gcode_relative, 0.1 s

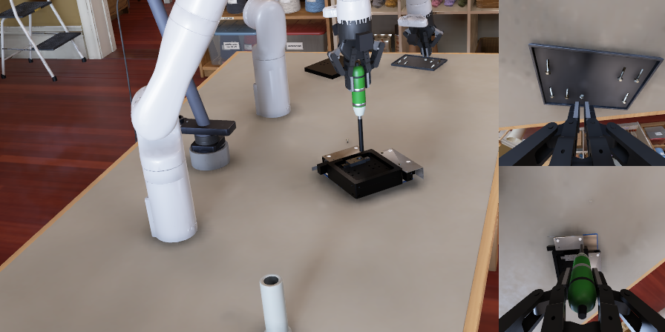R 389 25 225, 0 0 -100, 76 65 0, 31. L 419 769 40, 6 32 -95, -98 19 0, 6. Camera 810 -1582 851, -36 82 -44, 93 35 -12

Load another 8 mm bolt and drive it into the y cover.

T1 G91 G1 X0.4 Y-0.1 Z-1.3 A0.0 B0.0 C0.0 S0.4
T2 G91 G1 X0.0 Y0.0 Z0.0 A0.0 B0.0 C0.0 S8.0
